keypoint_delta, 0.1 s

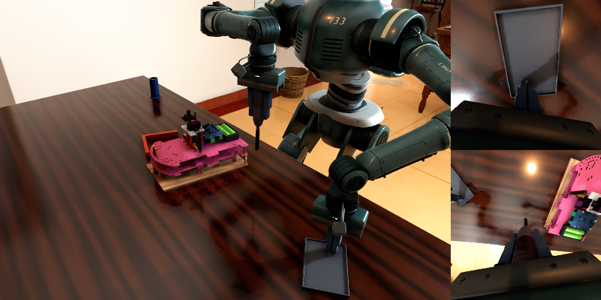R 89 391 850, 0 100 -1, -85 0 53, 31. L 250 619 594, 0 100 0, -85 0 53, 2. Base. Camera 634, 0 51 86, 100 0 0

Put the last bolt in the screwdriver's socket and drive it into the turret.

R500499500474500517526500484 L500485500504500498496500502
